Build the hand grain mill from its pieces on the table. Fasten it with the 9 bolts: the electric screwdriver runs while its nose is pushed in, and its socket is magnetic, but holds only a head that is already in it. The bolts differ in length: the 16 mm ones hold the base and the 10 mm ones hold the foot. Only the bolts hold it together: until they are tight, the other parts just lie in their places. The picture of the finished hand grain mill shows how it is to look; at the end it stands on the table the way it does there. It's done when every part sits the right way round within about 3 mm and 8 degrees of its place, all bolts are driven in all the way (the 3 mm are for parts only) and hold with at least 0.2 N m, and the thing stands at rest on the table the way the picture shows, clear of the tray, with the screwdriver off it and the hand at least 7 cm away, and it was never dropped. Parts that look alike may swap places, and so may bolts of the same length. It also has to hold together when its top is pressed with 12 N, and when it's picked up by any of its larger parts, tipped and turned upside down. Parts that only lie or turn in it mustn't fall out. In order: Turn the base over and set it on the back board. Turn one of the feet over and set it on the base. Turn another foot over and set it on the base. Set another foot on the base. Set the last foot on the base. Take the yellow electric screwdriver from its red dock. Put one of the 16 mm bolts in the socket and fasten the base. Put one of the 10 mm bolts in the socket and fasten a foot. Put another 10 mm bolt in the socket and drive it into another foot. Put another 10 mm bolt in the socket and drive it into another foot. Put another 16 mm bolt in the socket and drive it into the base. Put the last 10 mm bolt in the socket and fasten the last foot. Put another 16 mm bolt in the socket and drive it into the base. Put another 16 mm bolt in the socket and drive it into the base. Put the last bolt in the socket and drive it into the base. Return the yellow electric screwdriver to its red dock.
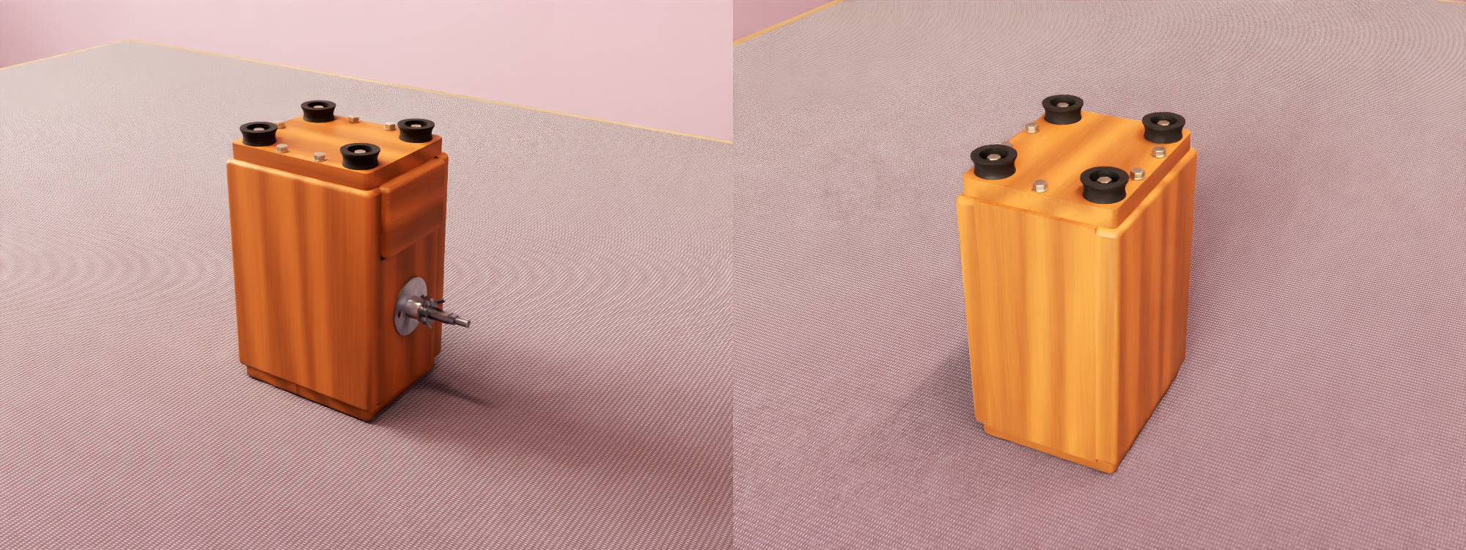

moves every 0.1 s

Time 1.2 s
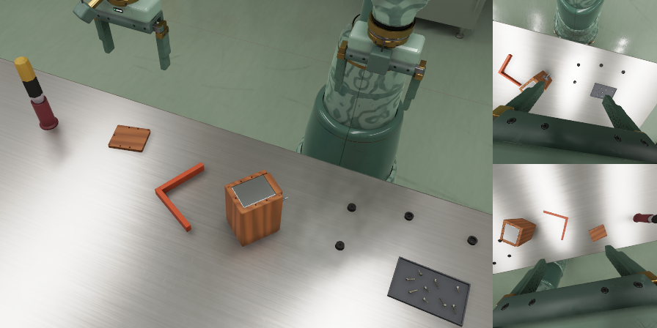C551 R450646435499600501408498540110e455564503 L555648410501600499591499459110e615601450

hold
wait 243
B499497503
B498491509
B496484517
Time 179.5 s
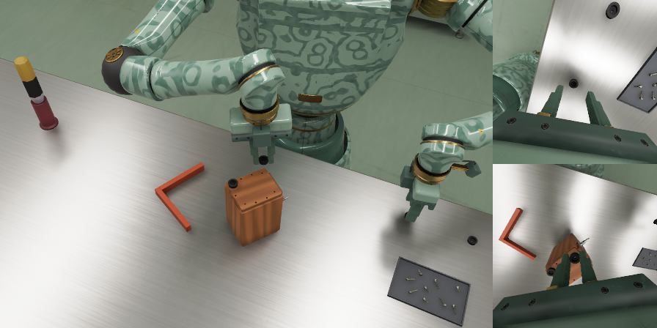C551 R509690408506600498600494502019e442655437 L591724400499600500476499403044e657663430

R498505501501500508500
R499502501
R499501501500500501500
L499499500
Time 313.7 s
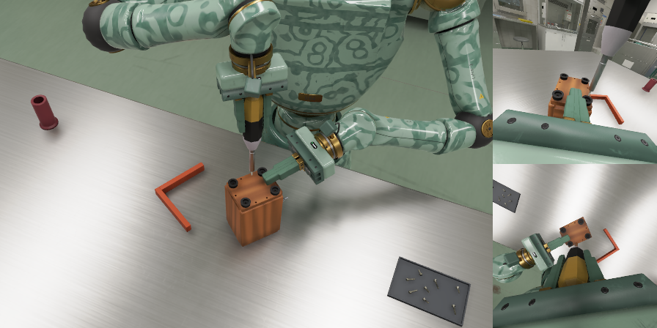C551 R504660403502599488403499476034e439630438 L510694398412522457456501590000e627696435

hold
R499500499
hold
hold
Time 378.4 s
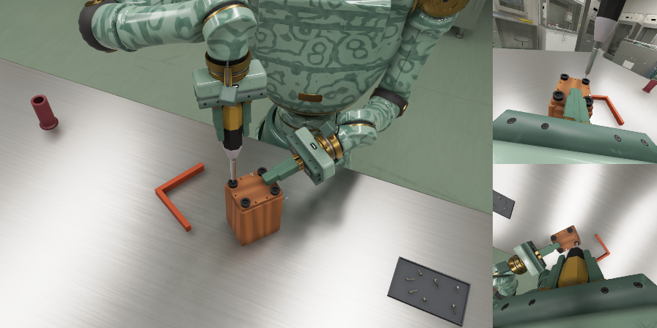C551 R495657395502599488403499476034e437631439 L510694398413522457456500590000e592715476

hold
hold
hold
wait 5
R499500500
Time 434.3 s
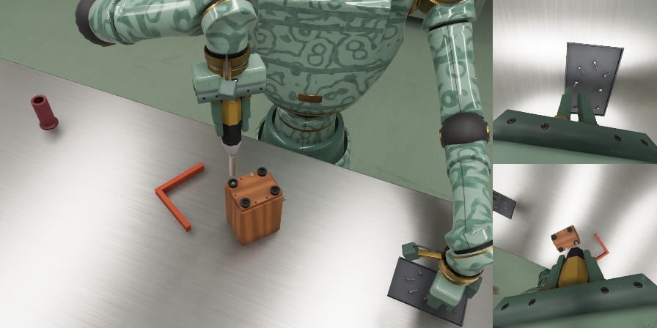C551 R494655396502599488403499476034e437627440 L592727348501600500556499583012e612683418

L498507502
L499507502
L500506501
L500505501
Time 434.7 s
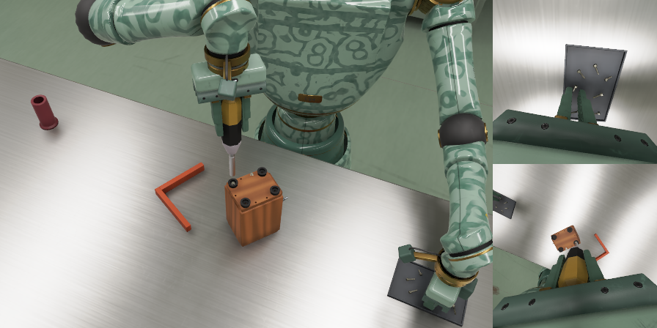C551 R494655396502599488403499476034e437627440 L592731349501600500556499583012e612684419

L500503500
L500502500
L500501500
hold
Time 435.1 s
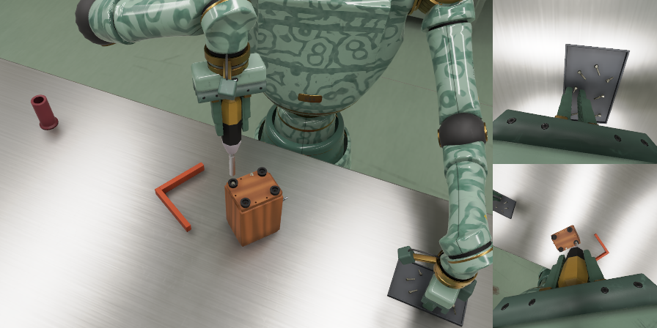C551 R494655396502599488403499476034e437627440 L592732349501600500556500583012e612683419

hold
L500501501500500500496
hold
L500501501500500500497
hold
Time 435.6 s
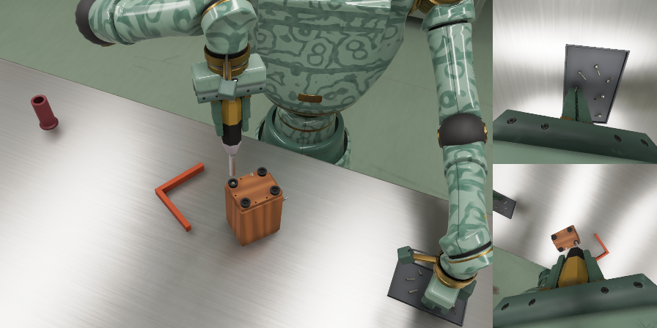C551 R494655396502599488403499476034e437627440 L591732349501600500556500583002e612684419

hold
hold
hold
L500501501500500499497
L500501501500500499504
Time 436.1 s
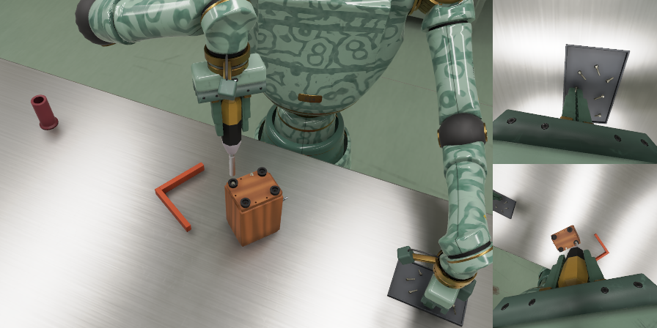C551 R494655396502599488403499476034e437627440 L591732349502600500556499583002e611684419

hold
hold
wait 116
L500501501500501500490
L501499501
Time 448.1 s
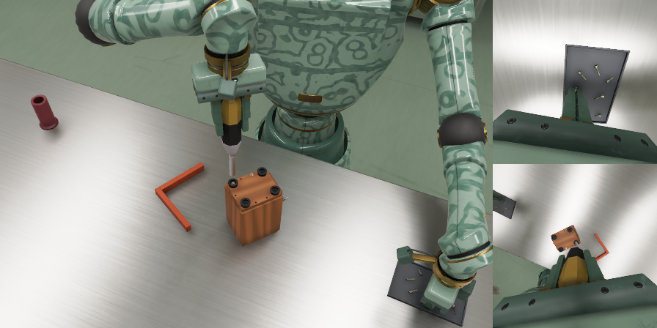C551 R494655396502599488403499476034e437627440 L591732349502600500556499583002e611684419

L501497500
L502493498498503498500
L503490496495508496500
L506488494491514493500
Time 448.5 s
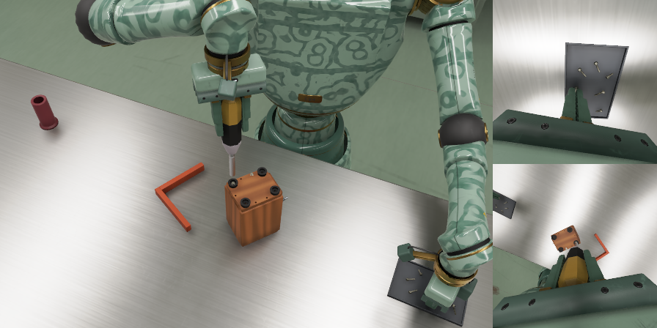C551 R494655396502599488403499476034e437627440 L592729348504600496561500579002e612684419

L508488493488518490500
L508487492486522487500
L507488493485525485500
L505488495485526483500
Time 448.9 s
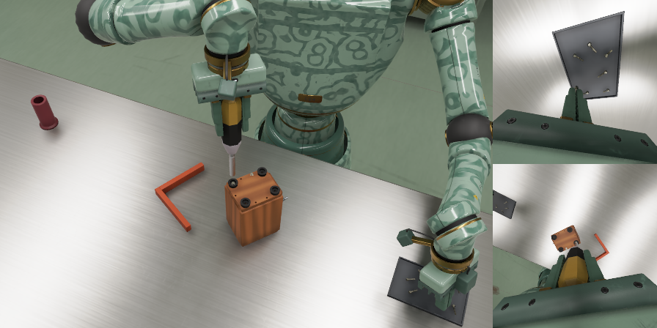C551 R494655396502599488403499476034e437627440 L595724344517595474582501557002e618687422

L503489498486526482500
L500489500486526482500
L498489501486526481500
L497489504487525480500
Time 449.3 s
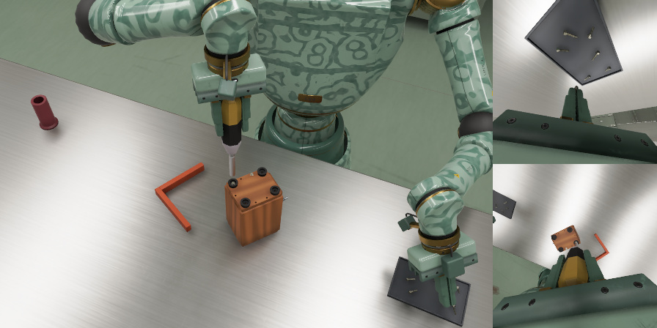C551 R494655396502599488403499476034e437627440 L595720344525581447596486524002e628689427

L495488507488525479500
L492489509489524479500
L490489510489524478500
L489490512489524478500e521492506
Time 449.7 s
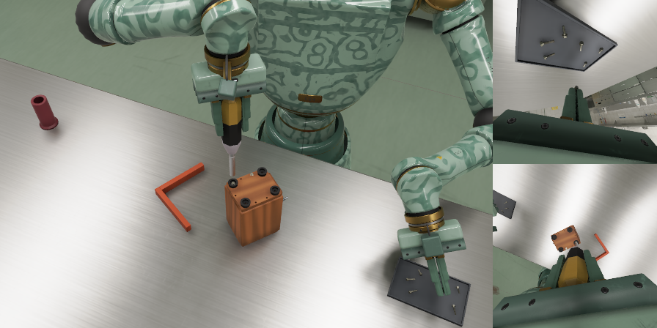C551 R494655396502599488403499476034e437627440 L592715347525562426591458495002e636688431

L487490514489524477500
L485490516489523476500
L484490517489522476500
L482490518489522476500
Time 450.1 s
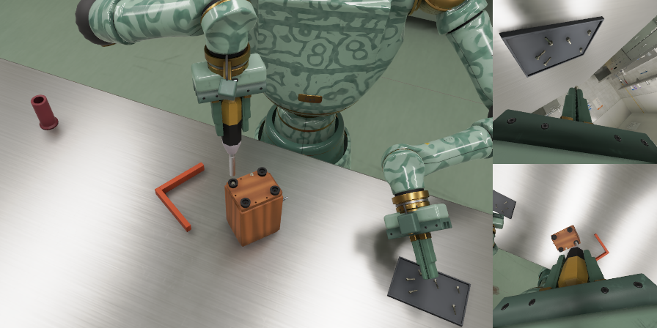C551 R494655396502599488403499476034e437627440 L586711354515542410566428478002e644685433

L482490518489521475500e511489500
L481490520489521474500
R501498501 L479491521489520475500
R504498502 L478492523489520475500
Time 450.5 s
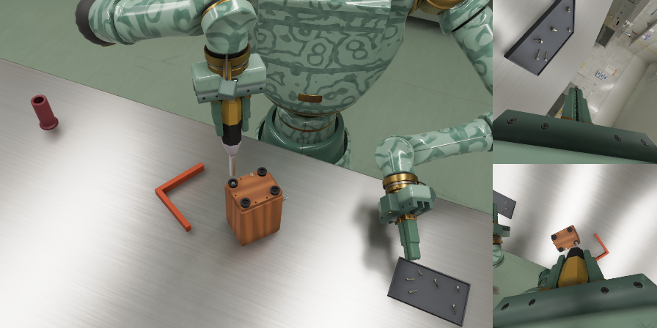C551 R495655396502599488403499476034e437627440 L578708362499524403528407477002e648681433

R508497503 L477491523488520474500
R514497504e508500494 L476492524488519474500e503489494
R520497506 L474492524488519474500
R526497507 L473492525488519474500
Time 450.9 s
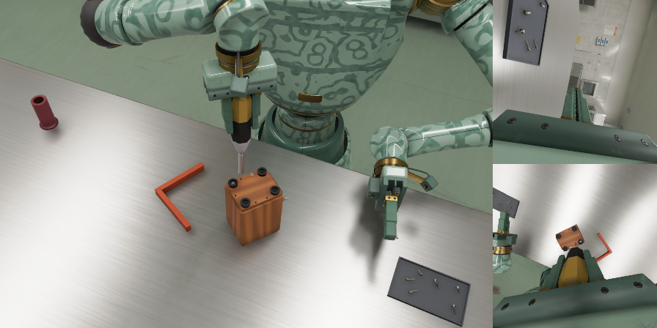C551 R500654397502599488403499476034e440627438 L568704372478511403487401492002e649677432

R530495508 L473492525487519474500
R532495509 L473493525487519474500
R532496509 L472493525486519474500e497485487
R531499508 L471493526486519474500
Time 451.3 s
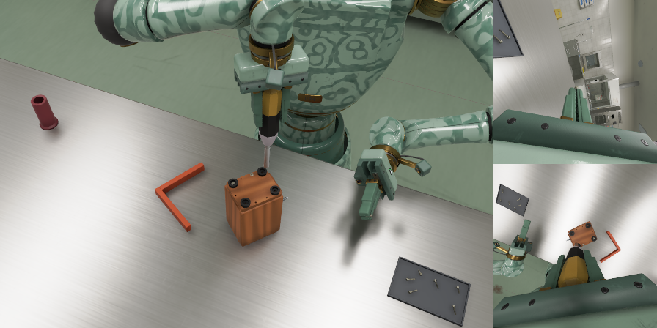C551 R513653400501599488403498476034e448623434 L557702383456505410452414518002e648673428

R530500508e522498490 L470493525486519475500
R526501508 L470493524485520476500
R522502507 L470493523485520476500e489476481
R515502504 L470493523485520476500
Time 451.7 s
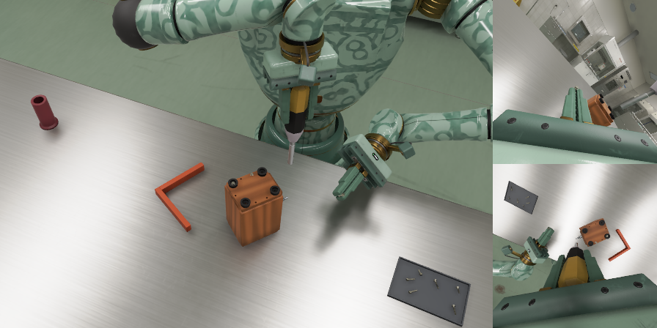C551 R524654403501599488403499476034e456622430 L545699393435506424436442551002e644665421

R510502503 L470493522484520477500
L470493521484521478500
L470492519484521478500e484472483
L474493516486519481500e488478488
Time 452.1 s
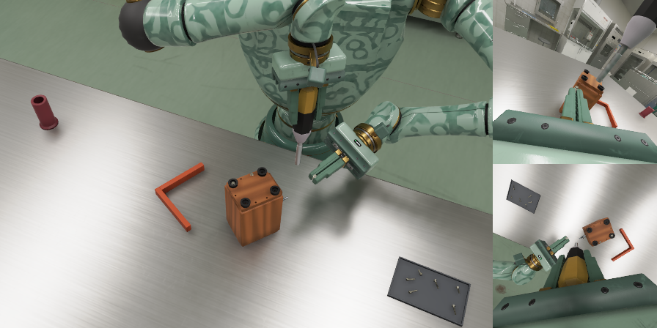C551 R527655403502599488403499476034e458622429 L533696402419514443442478578002e637654413

L478494514487517485500
L485495510491512489500
R500499501 L490497506494508493500
hold
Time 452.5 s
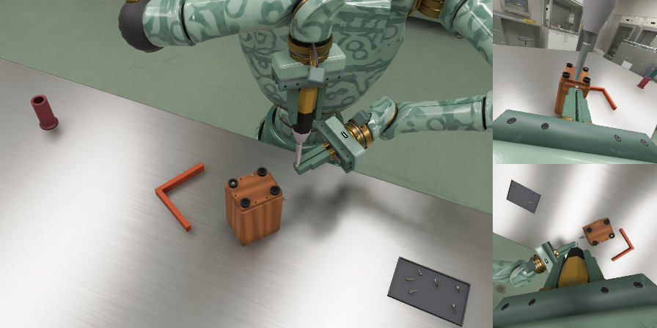C551 R527655403502599488403499476034e458622429 L526695406413521456454498589002e633646410

hold
L500499501500500500500
hold
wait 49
R500498502
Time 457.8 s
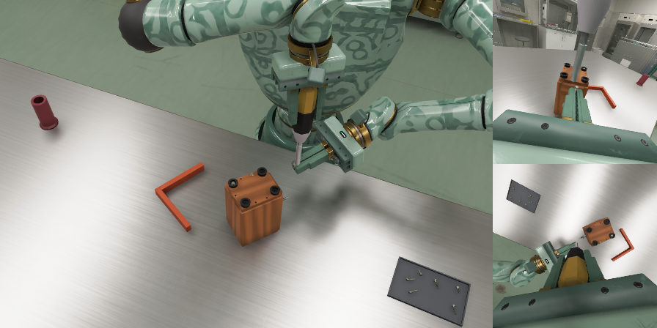C551 R527655403502599488403499476034e458622429 L525695406412522457456500590002e632646409

R499499505
R498501506
R498504506
R499505504 L500499500
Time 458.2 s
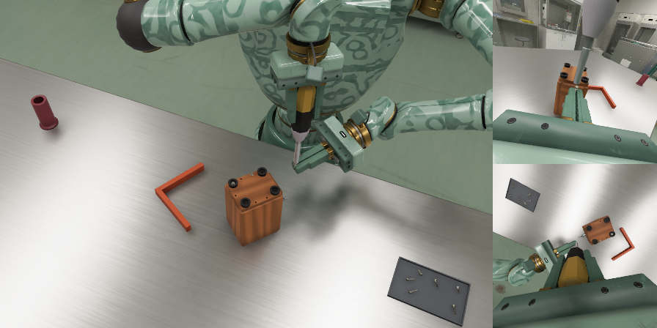C551 R526657405502599488403499476034e457623429 L525695406412522457456500590002e632646409

R500504502
R500503501
R500503501
R500504500
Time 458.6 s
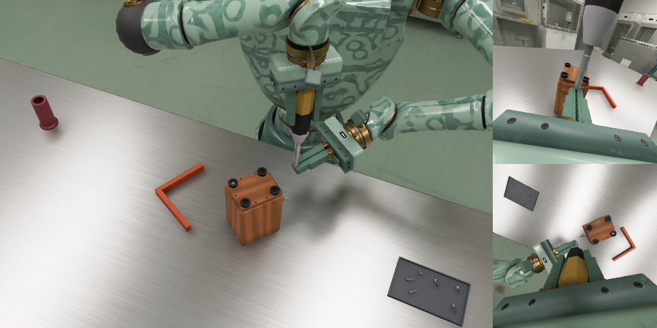C551 R526658405502599488403499476034e457624429 L525695406412522457456500590002e632646409

R500506500
R500506501 L499497501498500502500
R499505501 L499496501497500505500
L499496500495500509500
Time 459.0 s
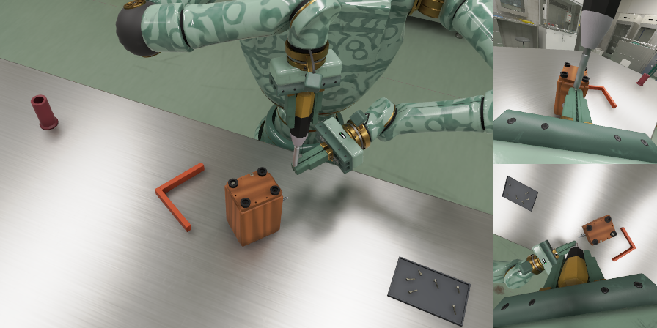C551 R526660405502599488403499476033e456625429 L525695406412520457456501590002e632647410

R500503501500501500500 L498496499494500513500
L498496499493500513500
L500497500494500510500
R501500501 L500497501496500506500
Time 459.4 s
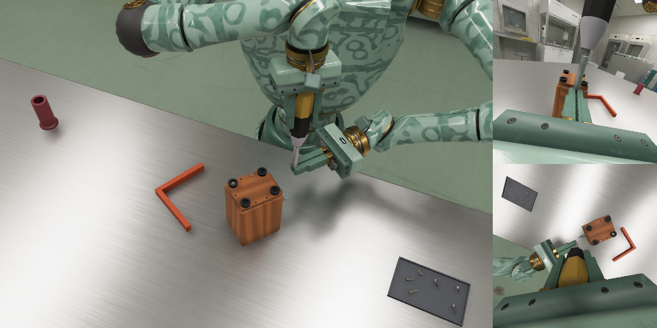C551 R526660405501599487403498477034e456625429 L525695405410503457457501590002e634656412

R500499501
R500497501
R500497501 L500498501500500501500
R500497501
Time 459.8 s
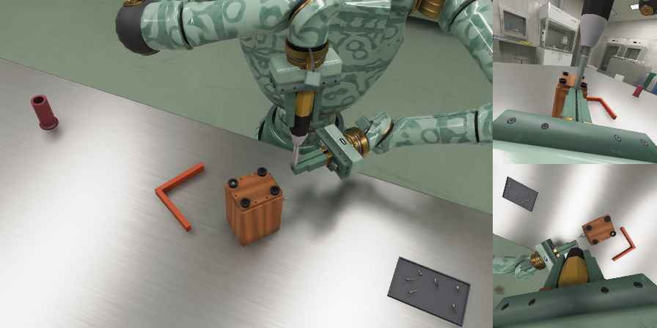C551 R526659405501599488403498477034e456624429 L524694406410501457457501590001e634657412

hold
hold
hold
hold
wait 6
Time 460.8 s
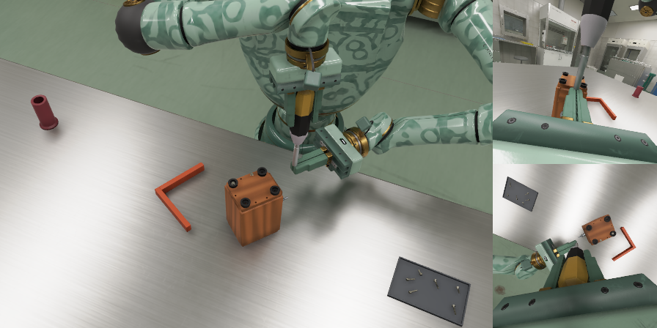C551 R526659405501599488403499477034e456624429 L525694406410500457457501590001e634658412

hold
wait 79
L500500500500500500514
L500500500500500500510
hold
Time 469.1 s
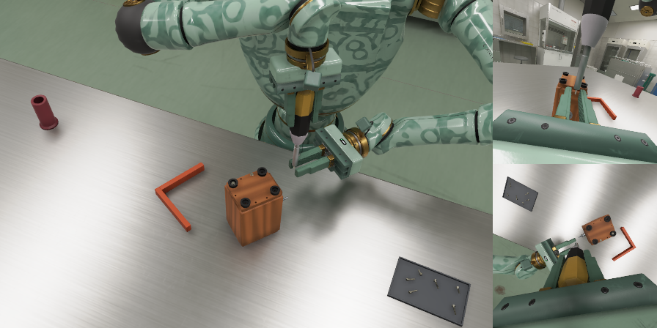C551 R526659405501599488403499477034e456624429 L524694405410500457457501590011e634658412

hold
R500497501
R496495502
R490493502e492501503
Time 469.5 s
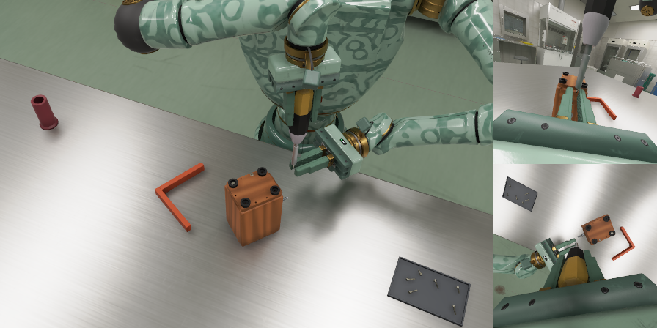C551 R525658405501599488403499477034e456623430 L525694405410500457457501590011e634658412

R482492501 L500499501
R476494500 L499498501500500499489
R474497499 L496495499501500497500
R474499497 L492491496502500495500
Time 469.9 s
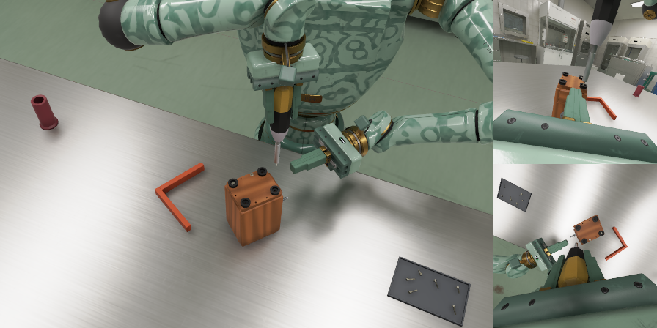C551 R515657405502599488403499477034e449624433 L523693405410503457457501590000e633656412

R478500496 L487491493504500493500
R485500496 L482493491504500492500
R492499498 L479496490505500491500
L478499489505500491500
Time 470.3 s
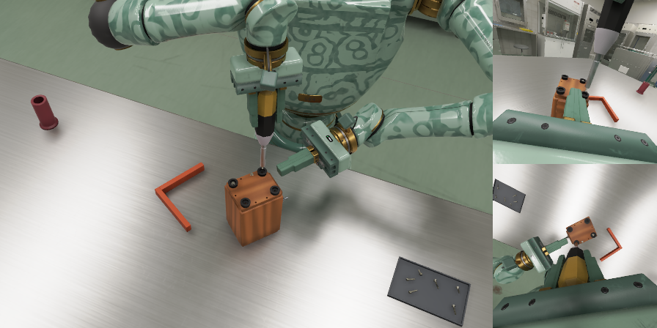C551 R510657403501599488403499477034e444626435 L517691402411514457457501590000e627648408

L480503490504500492500
L484506492503500493500
L490507495502499495500
L496507498
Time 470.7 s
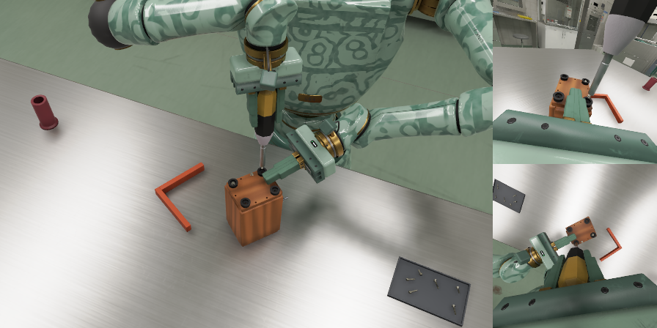C551 R509657403501599488403498477034e444625436 L510694398413525457456501590000e618643405

L500508500501500499500
L501510501
L501513501
L501515501
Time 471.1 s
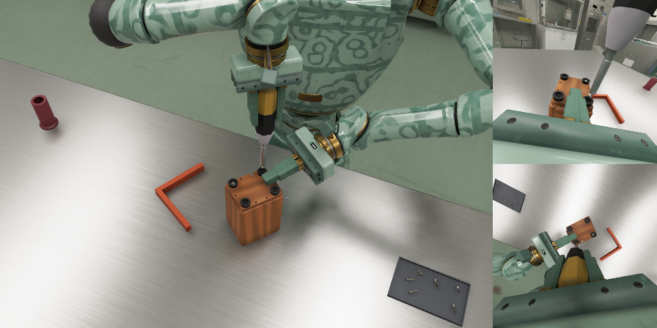C551 R510657404501599488403498477034e444626436 L510694398412523457457502590000e618645406

hold
L501516501
hold
hold
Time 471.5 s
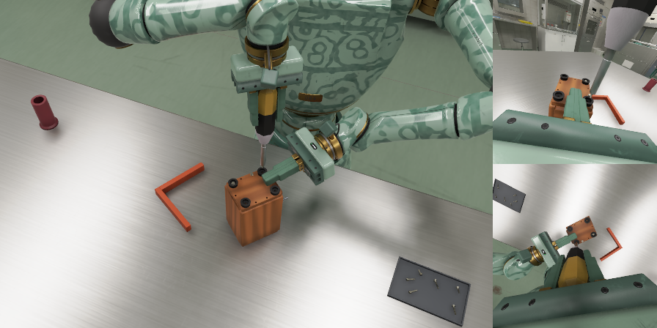C551 R510657404501599488403498477034e444626435 L510694398412521457456502590000e618647406

hold
hold
hold
hold
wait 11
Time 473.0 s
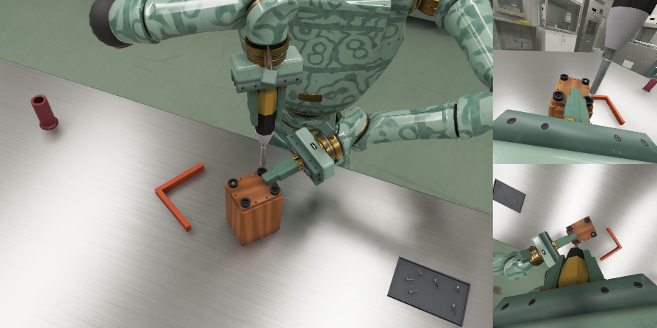C551 R510657404501599488403498477034e444626435 L510694398412521457456502590000e618647406

hold
hold
hold
hold
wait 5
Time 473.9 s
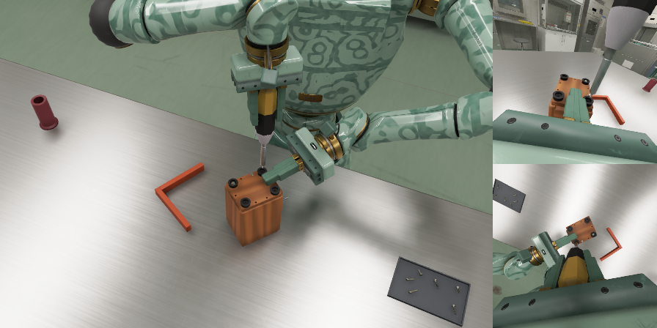C551 R510657404501599488403498477034e444626435 L510694398412521457456502590000e618647406

hold
hold
hold
hold
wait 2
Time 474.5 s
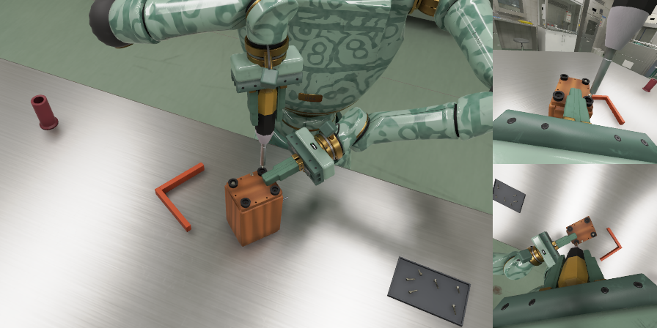C551 R510657404501599488403498477034e444626436 L510694398412521457456502590000e618647406

hold
hold
hold
hold
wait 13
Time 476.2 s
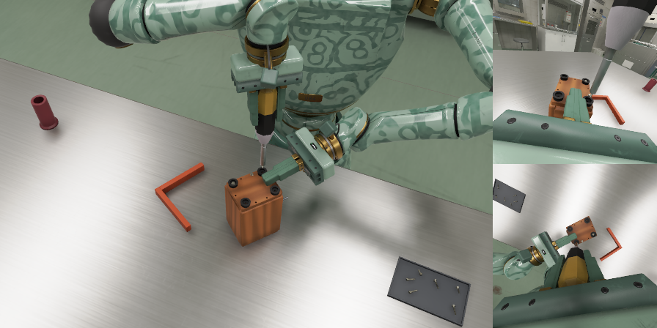C551 R510657404501599488403498477034e444625436 L510694398412521457456502590000e618647406

hold
hold
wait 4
R499501498
R499503497
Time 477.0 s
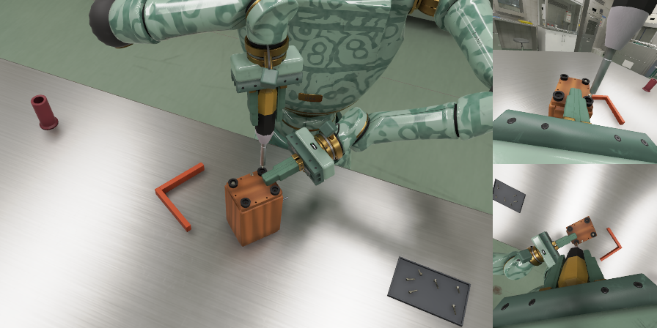C551 R510657404501599488403498477034e444626435 L510694398412521457456502590000e618647406

R499504497
R499505498
R499505499
R499504499
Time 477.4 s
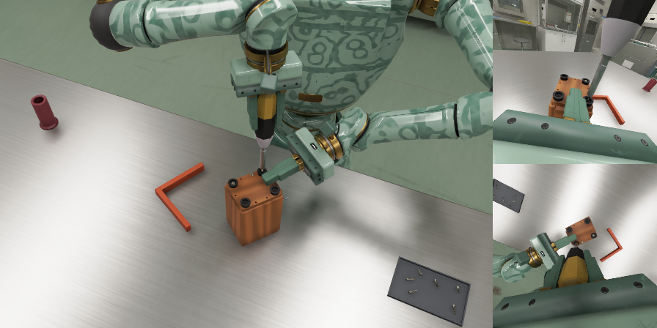C551 R510659403501599488403498477034e443627435 L510694398412521457456502590000e618647406

R499502499
R499502499
R499502499
R500502499
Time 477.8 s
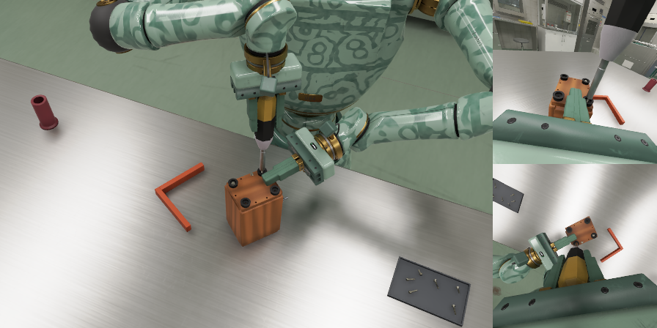C551 R509661404501599488403498477034e443628435 L510694398412521457456502590000e618647406

hold
hold
hold
hold
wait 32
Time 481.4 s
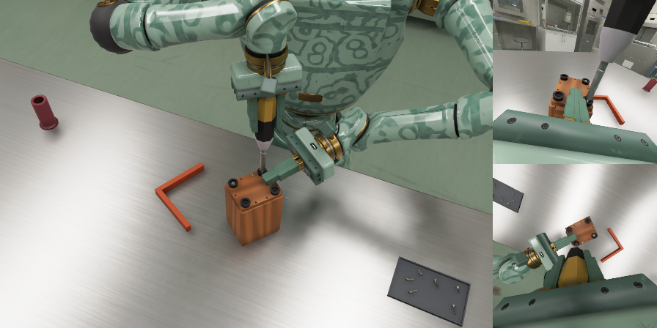C551 R510661404501599488403498477034e443628435 L510694398412521457456502590000e618647406

R500500498
hold
R500501499
hold
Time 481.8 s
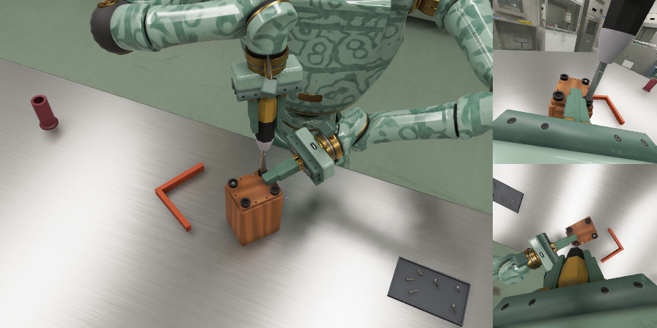C551 R510661403501599488403498477034e443629435 L510694398412521457456502590000e618647406

R499501499e500506499
R499501498
hold
R500501499
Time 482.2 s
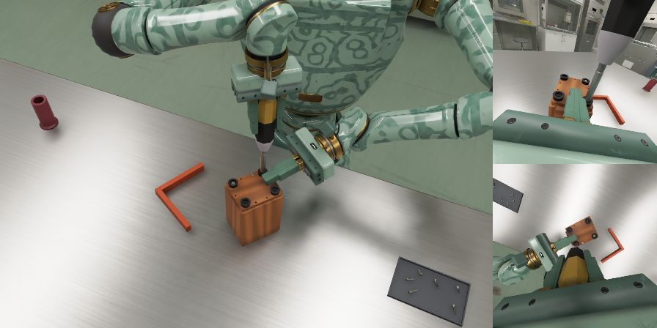C551 R510662403501599488403498477034e444630435 L510694398412521457456502590000e618647406

hold
hold
hold
hold
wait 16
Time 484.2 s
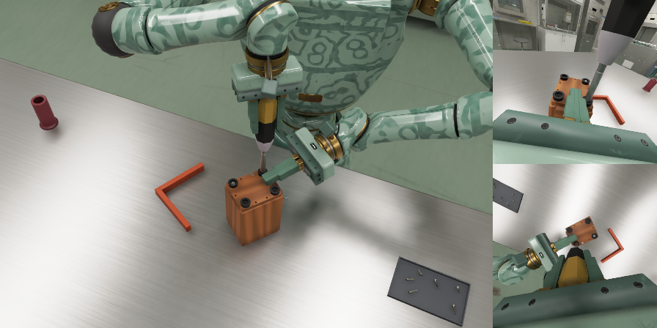C551 R510662403501599487403498477034e444630435 L510694398412521457456502590000e618647406

hold
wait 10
R499501499
R498501499
hold
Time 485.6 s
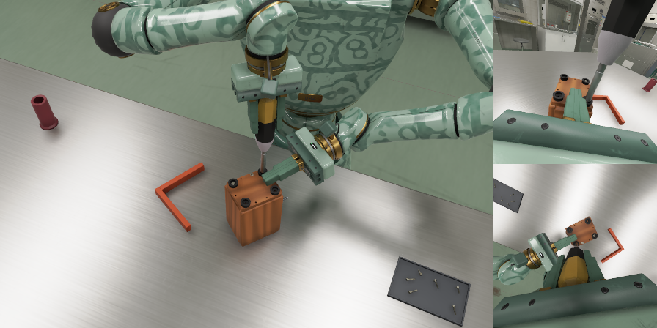C551 R510662403501599487403498477034e443630435 L510694398412521457456502590000e618647406

R498501500
hold
R499501500
hold
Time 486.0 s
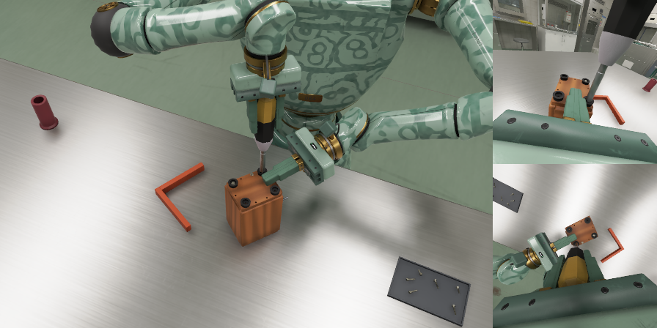C551 R509662404501599487403498477034e443631435 L510694398412521457456502590000e618647406

R498500498
hold
R499500498
hold
